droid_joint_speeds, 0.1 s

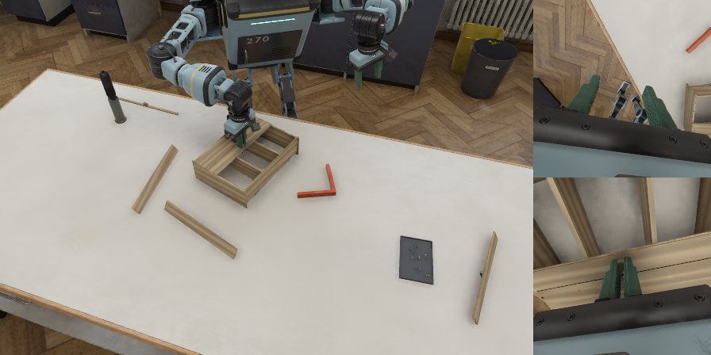R joints 120 35 -93 86 90 -88 9, 578 -199 102, -1 -1 -100, 67 -74 0, 7. L joints 146 30 -101 76 106 -106 -118, 569 235 297, -6 18 -98, 29 -94 -19, 63. Torso joints 360. Base. Camera 1619 -296 1107, -65 11 -75, 19 98 -2

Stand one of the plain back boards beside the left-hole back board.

[0.00, 0.01, 0.00, 0.01, 0.00, 0.01, 0.00, 0.80, 0.00, 0.00, 0.00, 0.00, 0.00, 0.00, 0.00, 0.43, 0.000, 0.000, 0.000, 0.00]
